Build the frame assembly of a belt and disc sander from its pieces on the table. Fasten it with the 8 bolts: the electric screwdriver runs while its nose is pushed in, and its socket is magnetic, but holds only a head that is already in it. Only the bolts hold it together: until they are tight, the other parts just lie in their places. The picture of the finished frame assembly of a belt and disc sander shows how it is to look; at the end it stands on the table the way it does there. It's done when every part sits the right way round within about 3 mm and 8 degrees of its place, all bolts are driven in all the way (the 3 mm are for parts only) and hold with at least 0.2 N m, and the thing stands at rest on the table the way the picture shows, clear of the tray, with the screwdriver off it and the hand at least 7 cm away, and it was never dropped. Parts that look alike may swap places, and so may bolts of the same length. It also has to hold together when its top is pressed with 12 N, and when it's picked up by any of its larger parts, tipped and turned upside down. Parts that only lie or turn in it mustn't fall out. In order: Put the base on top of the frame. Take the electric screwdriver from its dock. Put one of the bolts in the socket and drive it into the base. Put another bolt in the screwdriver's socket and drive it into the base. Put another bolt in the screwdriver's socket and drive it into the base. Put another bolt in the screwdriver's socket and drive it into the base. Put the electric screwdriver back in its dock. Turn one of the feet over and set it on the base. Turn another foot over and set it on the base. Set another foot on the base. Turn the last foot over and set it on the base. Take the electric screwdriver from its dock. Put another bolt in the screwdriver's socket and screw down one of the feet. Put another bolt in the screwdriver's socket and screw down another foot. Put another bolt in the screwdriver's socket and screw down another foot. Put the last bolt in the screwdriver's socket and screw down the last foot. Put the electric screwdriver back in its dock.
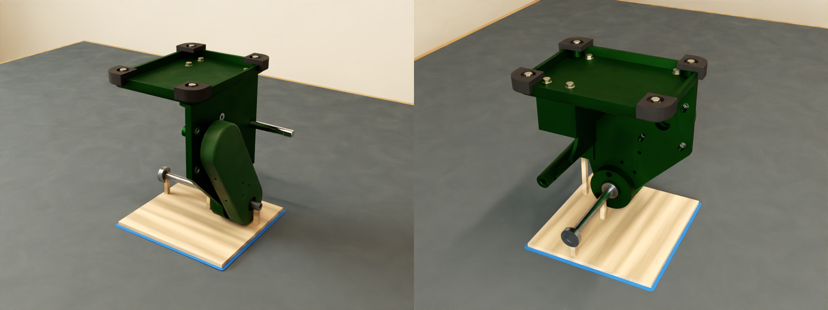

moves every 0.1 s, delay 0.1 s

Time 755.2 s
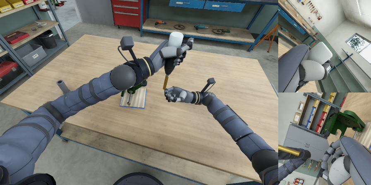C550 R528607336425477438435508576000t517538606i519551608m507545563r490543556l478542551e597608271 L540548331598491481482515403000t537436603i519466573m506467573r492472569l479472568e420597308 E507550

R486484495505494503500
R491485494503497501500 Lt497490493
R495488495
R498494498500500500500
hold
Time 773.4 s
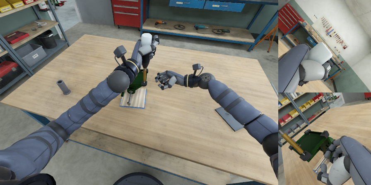C550 R521611359414543474471500596007t517531606i518563608m506543574r490540566l479539560e607595277 L520559361595492531532515406000t537435602i520466573m506467572r491472569l479472568e422611296 E507550

L500501500
hold
hold
hold
Lr499486482
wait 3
Li502490481
hold
hold
L500499499
L500498499r498486482l498487479
L499497500
L498497501
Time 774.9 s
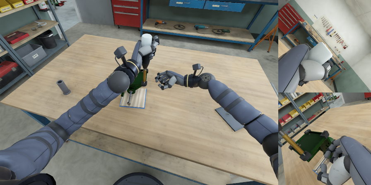C550 R521611359414543474471500596007t517531606i518563608m506543574r490540566l479539560e607595277 L520559361595492531531515406000t537435602i519466573m506467572r491472569l479472568e422611295 E507550

hold
hold
L500500500
L500502500
L500502499
Ll499487479
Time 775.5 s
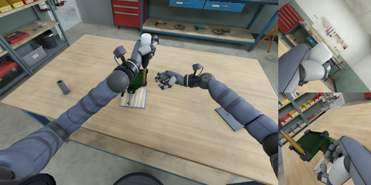C550 R521611359414543474471500596007t517531606i518563608m506543574r490540566l479539560e607595277 L520560362595492531531515406000t537435602i519466573m506467572r491472569l479472568e422611295 E507550

hold
hold
hold
Li502490480
hold
Lr499486482
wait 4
L500501500
L500503500
L500503499
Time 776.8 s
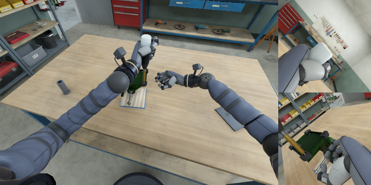C550 R521611359414543474471500596007t517531606i518563608m506543574r490540566l479539560e607595277 L520561362595492531531515406000t537435602i519466573m506467572r492472569l479472568e422612294 E507550

L500502499m500488484
L500501499
Lr498486482
hold
hold
hold
Ll498487479
hold
hold
hold
hold
hold
Lm499488483
Ll499487479
hold
Lr499486482
hold
hold
hold
Lm500488483
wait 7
Lr498486482
hold
Ll498487479
hold
hold
Li503490481l499487479
hold
hold
hold
hold
hold
hold
Li502490481m500488483l498487479
hold
hold
hold
hold
hold
R500499500500501499500t500497500i500503499 L500501500
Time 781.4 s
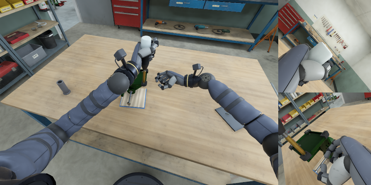C550 R521611359414543474471500596007t517531606i518563608m506543574r490540566l479539560e607595277 L520561362595492531531515406000t537435602i519466573m505467572r491472569l479472568e422612294 E507550

R502500499499502499500
R506501498498504499500 L501502500l499487479
R511504497496508499500 L501503500
R516505496495512498500 L501504500
R521505494494515498500 L501504500r499486482
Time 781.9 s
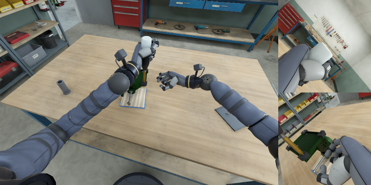C550 R524612358413543479478503597011t517529606i518566607m506544574r490540566l479539560e610593275 L520562362595493531531516406000t537435602i520466573m506467572r491472569l479472568e422612294 E507550

R523505494493516497500 Le499500500
R523506494492517497500
R523506495492517497500 L500503501
R523505495492517497500
R522505495492517498500
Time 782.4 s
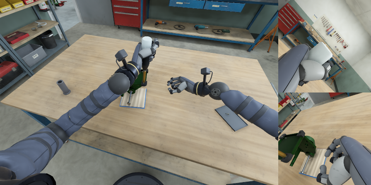C550 R536615356412547500509517598011t517528606i518566607m506544574r490540566l479539560e622584266 L520562362595493531531516406000t537435602i520466573m506467572r492472569l479472568e421612295 E507550

R522506495492517498500 L500503500
R523506495492517497500
R523506495492517497500 L500503501
R523506495493517497500 Li502490480
R522506496493517497500
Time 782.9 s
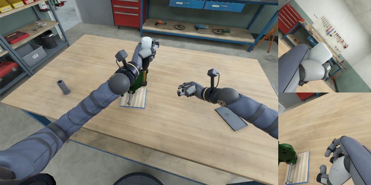C550 R549619354418553521541529587011t517528606i518566607m506544574r490540566l479539560e627583257 L520562362595493531531516406000t537435602i520466573m506467572r492472569l479472568e421612294 E507550

R522506495492518497500e503498494 Ll498487479
R522506495492517497500 L500503501
R521505496492517497500
R521507496492517497500 L501503500
R521506496492517497500
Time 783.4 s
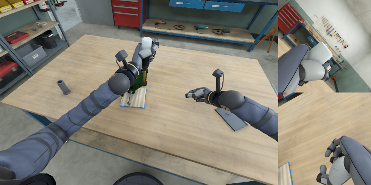C550 R563622351433563539570538561011t517528606i518566607m506544574r490540566l479539560e628582254 L520563362595493531531516406000t537435602i519466573m506467572r492472569l479472568e422612294 E507550

R521507495492517497500 L500503500
R521507496493517497500
R521507496493517497500 L500503500r498486483
R521507497492517497500
R520508497492517497500
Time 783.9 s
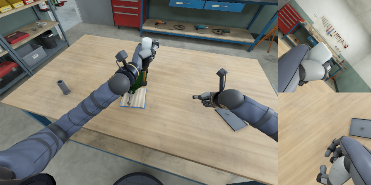C550 R575626349449571549586540532011t517528606i518566607m506544574r490540566l479539560e627583255 L520563362595493531531516406000t537435602i519466573m506467572r492472569l479472568e421612294 E507550

R520508497492516497500e496500509 L500503501
R520507497492516497500 L500504500r498486482
R521507496492517497500 Ll499487479
R521508496492517496500
R520508497492517496500 L501503501
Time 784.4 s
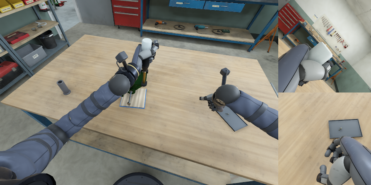C550 R587631347469581550593537497011t517528606i518566607m506544574r490540566l479539560e625585259 L520564362595493531531516406000t537435602i519466573m506467573r491472569l479472568e421612294 E507550

R520508497492517497500
R520508497493517497500
R521508497493517497500
R521509497492517497500
R521509498492517497500e492501513
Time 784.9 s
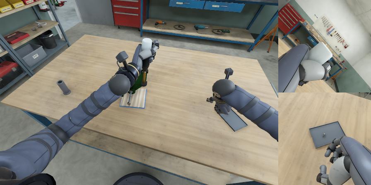C550 R600635345490589545588529462011t517528606i518566607m506544574r490540566l479539560e621587264 L521564362595494531531516406000t537435602i519466573m506467573r491472569l479472568e422612294 E507550

R520509499492517497500
R520510498492517497500 L499501500r499486482l498487479
R521510498493517496500 L499499500
R521510498493517496500 L499498500
R520510498492517497500 L498498499
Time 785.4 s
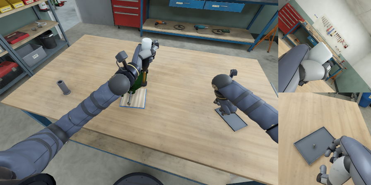C550 R613641343510595530570515430011t517528606i518566607m506544574r490540566l479539560e615589272 L520563362595493531531515406000t537435602i519466573m506467573r491472569l479472568e421612294 E507550

R520511498492517497500
R519512498493516497500
R516513499494514497500
R513514499496511498500
R507514499498506499500 Lt496491495
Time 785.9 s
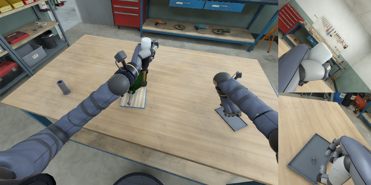C550 R623647341520597513548502412011t517528606i518566607m506544574r490540566l479539560e608590280 L520563362595492531531515406000t537435602i519466573m506467572r491472569l479472568e421612293 E507550

R502512499
R500507499 Lr498486482
hold
hold
hold
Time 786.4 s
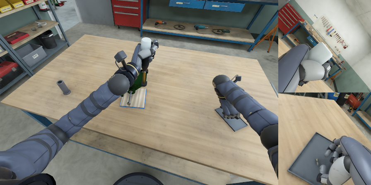C550 R625653341522597510543500410011t517528606i518566607m506544574r490540566l479539560e605591282 L520563362595492531531515406000t536435603i519466573m505467573r491472569l479472568e421613293 E507550

Lt497491494
hold
hold
Ll499487478
hold
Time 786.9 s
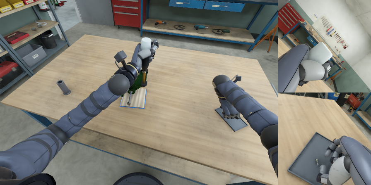C550 R625653341522597510543500410011t517528606i518566607m506544574r490540566l479539560e605591281 L520563362595492531531515406000t536435602i519466573m505467573r491472569l479472568e421613293 E507550

hold
hold
Li503490481r499486482
hold
Lt498491494
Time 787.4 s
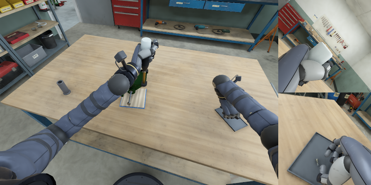C550 R625653341522597510543500410011t517528606i518566607m506544574r490540566l479539560e605591281 L520563362595492531531515406000t536435602i519466573m505467572r491472569l479472568e421613293 E507550

hold
hold
hold
hold
hold
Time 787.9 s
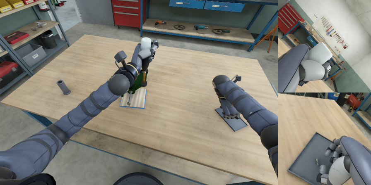C550 R625653341522597510543500410011t517528606i518566607m506544574r490540566l479539560e605591281 L520563362595492531531515406000t537435602i520466573m506467572r491472569l479472568e421613293 E507550

hold
hold
hold
Lt497491495
Li502490480
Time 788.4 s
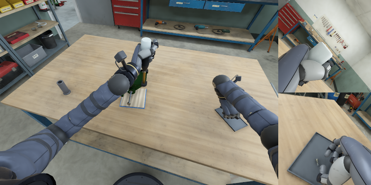C550 R625653341522597510543500410011t517528606i518566607m506544574r490540566l479539560e605591281 L520563362595492531531515406000t537435602i520466573m505467572r491472569l479472568e421613293 E507550

Lr498486482
hold
hold
hold
hold
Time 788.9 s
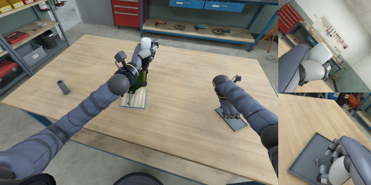C550 R625653341522597510543500410011t517528606i518566607m506544574r490540566l479539560e605591281 L520563362595492531531515406000t537435602i520466573m505467572r491472569l479472568e421613293 E507550

hold
hold
hold
Ll498487478
hold
